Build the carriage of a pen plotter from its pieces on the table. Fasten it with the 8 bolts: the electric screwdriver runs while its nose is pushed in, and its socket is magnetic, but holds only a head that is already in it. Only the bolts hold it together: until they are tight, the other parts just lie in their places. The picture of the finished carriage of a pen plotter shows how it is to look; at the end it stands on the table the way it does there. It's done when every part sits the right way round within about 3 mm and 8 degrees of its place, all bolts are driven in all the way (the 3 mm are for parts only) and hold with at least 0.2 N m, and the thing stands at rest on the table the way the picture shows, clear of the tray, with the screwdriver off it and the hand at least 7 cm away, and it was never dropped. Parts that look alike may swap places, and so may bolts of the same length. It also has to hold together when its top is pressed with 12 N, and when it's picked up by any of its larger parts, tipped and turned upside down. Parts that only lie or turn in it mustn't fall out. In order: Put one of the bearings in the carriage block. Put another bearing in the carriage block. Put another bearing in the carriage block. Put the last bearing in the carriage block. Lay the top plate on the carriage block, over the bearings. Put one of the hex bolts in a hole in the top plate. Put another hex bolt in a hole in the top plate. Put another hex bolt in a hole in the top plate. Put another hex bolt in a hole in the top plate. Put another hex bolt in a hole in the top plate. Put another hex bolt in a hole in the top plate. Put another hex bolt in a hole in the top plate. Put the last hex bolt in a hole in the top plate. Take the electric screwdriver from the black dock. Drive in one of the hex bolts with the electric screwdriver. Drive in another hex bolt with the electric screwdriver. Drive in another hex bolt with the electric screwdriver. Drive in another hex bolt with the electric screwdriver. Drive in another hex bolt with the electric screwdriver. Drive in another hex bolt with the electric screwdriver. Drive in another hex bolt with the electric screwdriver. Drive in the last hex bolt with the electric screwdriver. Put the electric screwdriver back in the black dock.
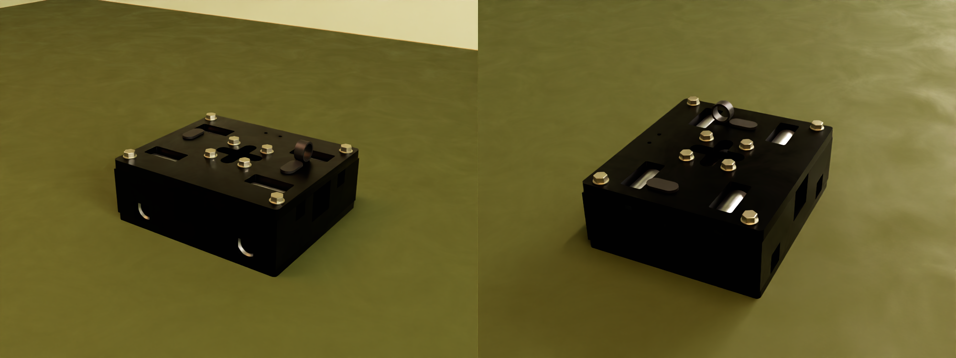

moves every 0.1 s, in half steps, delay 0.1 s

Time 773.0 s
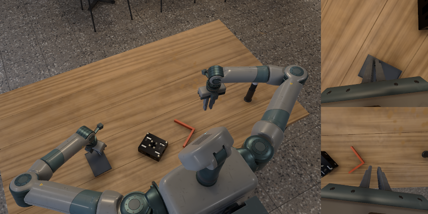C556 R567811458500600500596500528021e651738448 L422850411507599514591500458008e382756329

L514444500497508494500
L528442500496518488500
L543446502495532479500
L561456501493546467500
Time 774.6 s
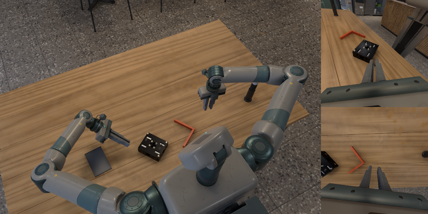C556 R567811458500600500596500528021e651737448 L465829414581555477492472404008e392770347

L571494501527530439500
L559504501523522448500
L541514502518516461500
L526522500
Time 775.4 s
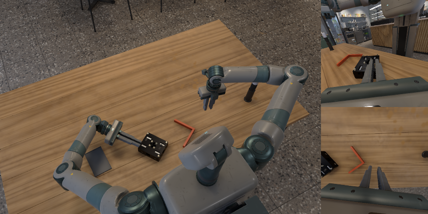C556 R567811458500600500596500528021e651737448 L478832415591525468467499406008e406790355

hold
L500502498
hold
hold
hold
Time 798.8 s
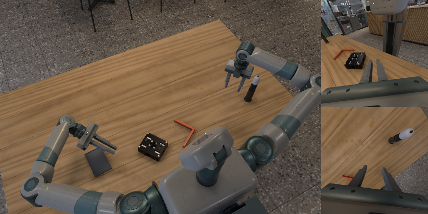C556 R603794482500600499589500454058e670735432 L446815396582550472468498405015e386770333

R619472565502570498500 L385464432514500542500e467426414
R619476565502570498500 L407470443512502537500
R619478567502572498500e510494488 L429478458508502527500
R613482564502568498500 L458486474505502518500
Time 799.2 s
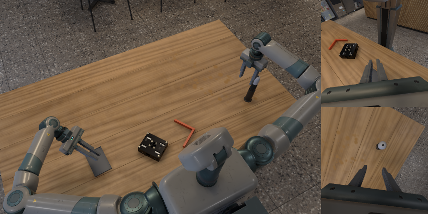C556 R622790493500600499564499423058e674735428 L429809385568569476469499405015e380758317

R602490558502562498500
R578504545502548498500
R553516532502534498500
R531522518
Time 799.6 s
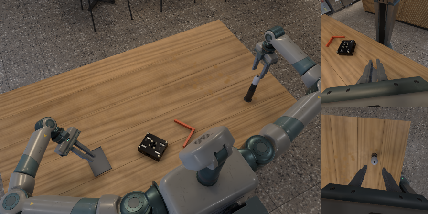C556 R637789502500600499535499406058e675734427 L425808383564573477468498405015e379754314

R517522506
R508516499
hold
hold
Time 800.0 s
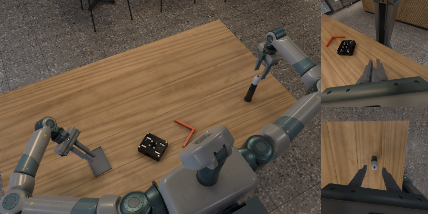C556 R640793504501600500530499405058e675735427 L425808383564573477468498405015e379754314

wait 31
R500500498
R498508498
R498522498500502502500
R498542498
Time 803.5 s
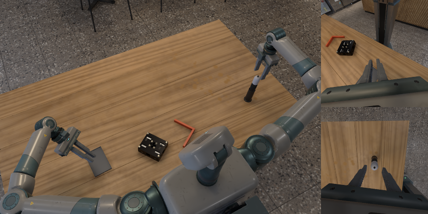C556 R640793504501600500530500405058e675735426 L425808383564573477468498405015e379754314

R500560498
R502572498
R502578498
R502580498
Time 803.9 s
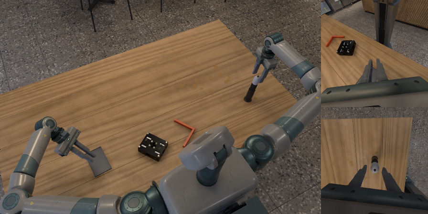C556 R640802504500600500529500404058e675737426 L425808383564573477468498405015e379754314

R502578498
R502566498
R501552496
R499530496
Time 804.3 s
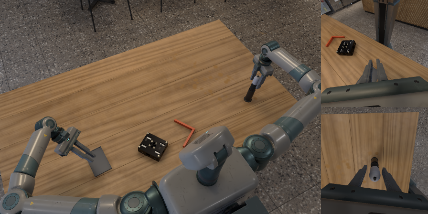C556 R640815504500600499529499404058e675739426 L425808383564573477468498405015e379754314

R499514496
hold
R500498498500500500460
R500498498500500500460
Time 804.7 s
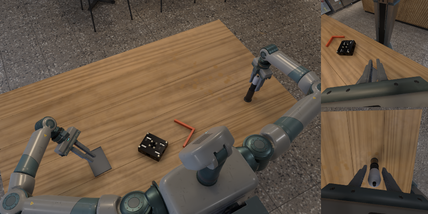C556 R640819504500600500529500404058e675740426 L425808383564573477468498405015e379754314

R500498498500500500460
R500498498500500500490
R500498498500500500490
R500498498500500500490
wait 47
R500496498
R500488498
R500474498
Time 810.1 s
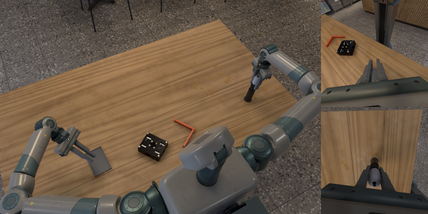C556 R640819504500600500529500404035e675740426 L425808383564573477468498405015e379754314

R497446496
R497420494 L499498496
R499396494
R499384496
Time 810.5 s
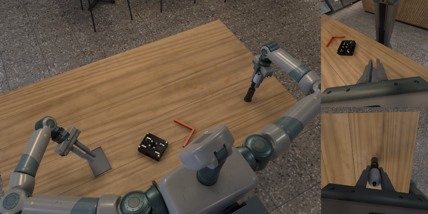C556 R640813504500600500529500404035e676739426 L425808383564573477468498405015e379754314

R497380496
R491384493e491474509
R473402482 Le501508504
R451424469e493480507
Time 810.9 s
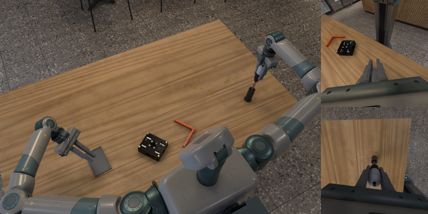C556 R640795503500600500529500404035e675736426 L425808383564573477468498405015e379753314

R424454449 Le500512502
R399472434e495488505
R385490422
R376492417
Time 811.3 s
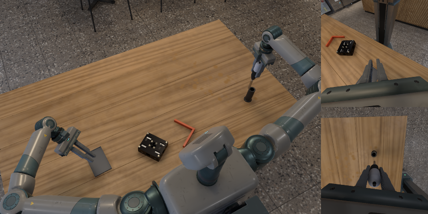C556 R630786497500600500529500404035e675735426 L425808383564573477468498405015e379754314

R374496416
R374498416e474492530
R374500418 Le500508502
R375502420e460488542
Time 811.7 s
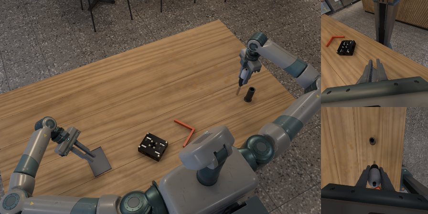C556 R610785484501600501529500404035e673733429 L425808383564573477468498405015e379754314

R377504419
R377502419
R378504417e438482556
R378506417
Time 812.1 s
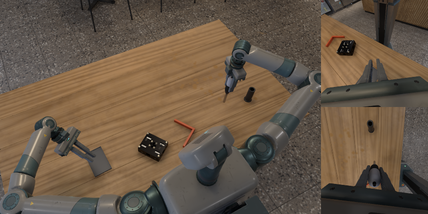C556 R590786472500600500529500404035e666732436 L425808383564573477468498405015e379754314

R379508419
R379510419
R379514419e399486566
R378518417
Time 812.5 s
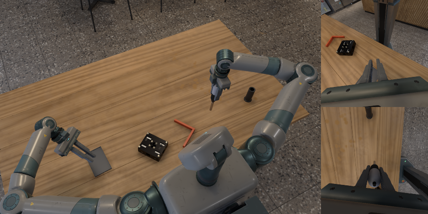C556 R571788459500600500529500404035e654729446 L425808383564573477468498405015e379754314

R380518417
R382516417
R385518418
R383518420e358492550
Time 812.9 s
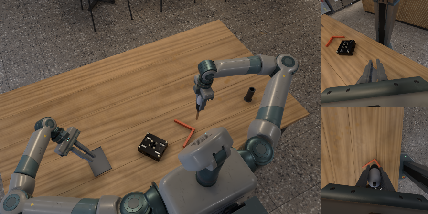C556 R551791447500600500529500404035e635727456 L425808383564573477468498405015e379755314

R383518420
R383516420
R385518420
R391520423
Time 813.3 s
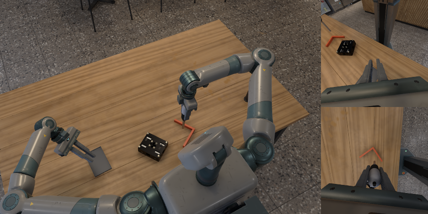C556 R532794434500600500529500404035e611726463 L424808383564573477468498405015e379754313

R407526435
R428532450e401516501
R455534468
R478534485
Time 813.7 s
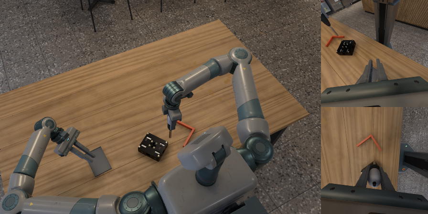C556 R516799423501600500529500404035e589728465 L424809383564573477468498405015e379754313

R493526493
R499518496
hold
R500502500
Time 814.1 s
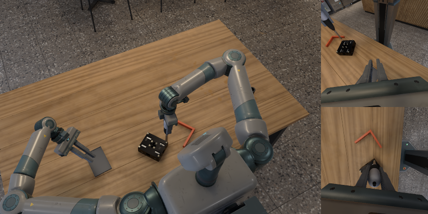C556 R513804421500600500529500404035e585731465 L424808383564573477468498405015e379755313

hold
R502498500
hold
hold
hold
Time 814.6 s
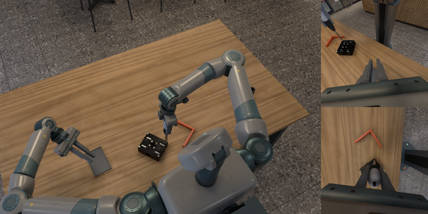C556 R512805421500600500529500404035e585732465 L424808383564573477468498405015e379755313

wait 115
R504500499
R506502499
R506504499
R504504497
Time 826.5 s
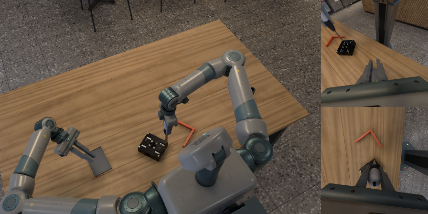C556 R512805421500600500529500404035e585732465 L424808383564573477468498405015e379755313

R502504498
R502506498
R502508500
R502508500
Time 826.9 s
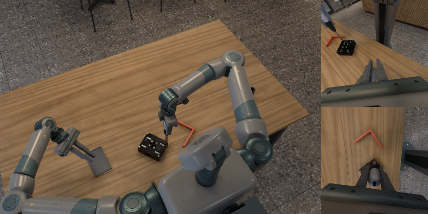C556 R512806421500600500529500404035e585733465 L424808383564573477468498405015e379755313

R504510499
R504514497
R504514497
R504512497
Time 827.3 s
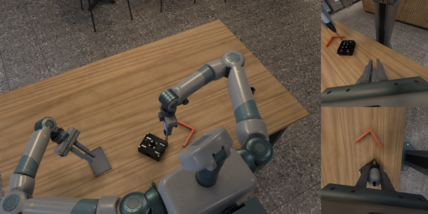C556 R513808421500600500529500404035e585734465 L424808383564573477468498405015e379755313

R504512499
hold
hold
R502508500
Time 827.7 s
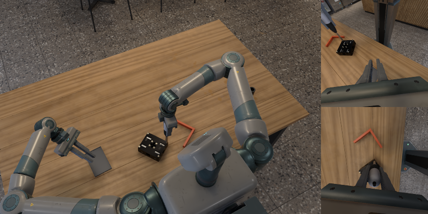C556 R513809421500600500529500404035e585734465 L424808383564573477468498405015e379755313

hold
hold
R504508499
hold
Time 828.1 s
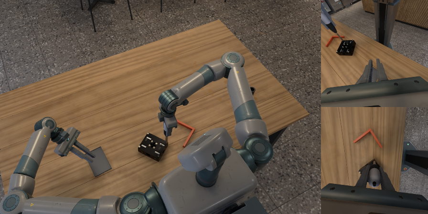C556 R513809421500600500529500404035e585735465 L424808383564573477468498405015e379755314

hold
R504508497
R502508498
hold
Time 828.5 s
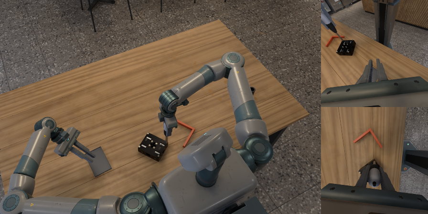C556 R513809421500600500529500404035e585735465 L424808383564573477468498405015e379755314

hold
R502508500
hold
R502508500
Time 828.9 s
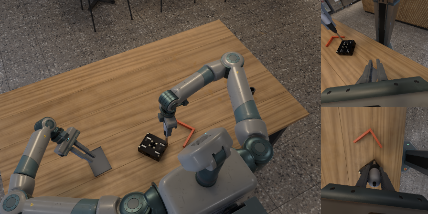C556 R513809421500600500530500404035e585735465 L424808383564573477468498405015e379755314

hold
R502508498
R502508498
hold
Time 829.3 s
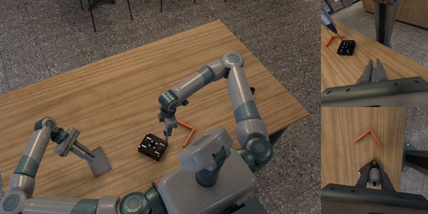C556 R513810421500600500529500404035e585735465 L424808383564573477468498405015e379755314

hold
R504508499
hold
hold
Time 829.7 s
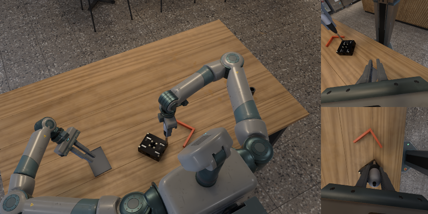C556 R513810421500600500529500404035e584735465 L424808383564573477468498405015e379755314

hold
hold
hold
hold
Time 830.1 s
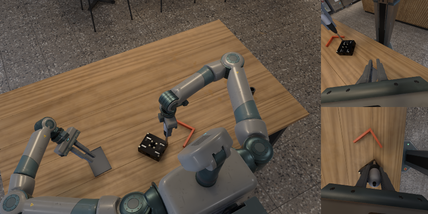C556 R513810421500600500530500404035e585735465 L424808383564573477468498405015e379755314

hold
hold
hold
hold
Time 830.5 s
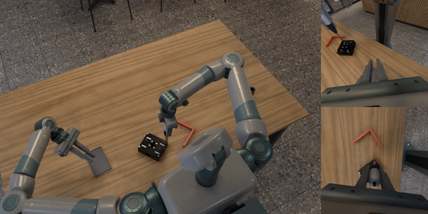C556 R513810421500600500530500404035e585735465 L424808383564573477468498405015e379755313

hold
hold
hold
hold
hold
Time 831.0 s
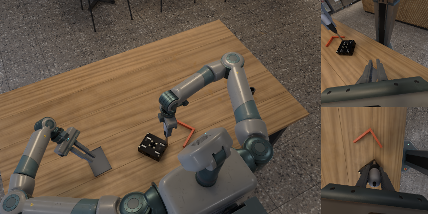C556 R513810421500600500530500404035e585735465 L424808383564573477468498405015e379755313

hold
R502500498
R502492498
R499480496
R499468490
R490460475
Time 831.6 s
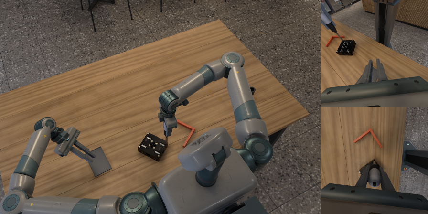C556 R513809421500600500529500404035e585735465 L424808383564573477468498405015e379755313

R478462451
R468476432
R459486417
R457494417
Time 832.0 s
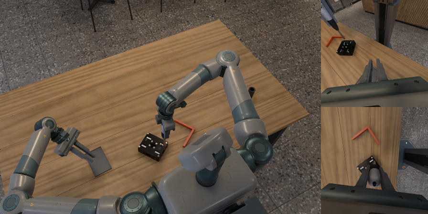C556 R509804414500600500529500404035e578731465 L424808383564573477468498405015e379755313

R463500429
R474506447
R487508468
R496508484
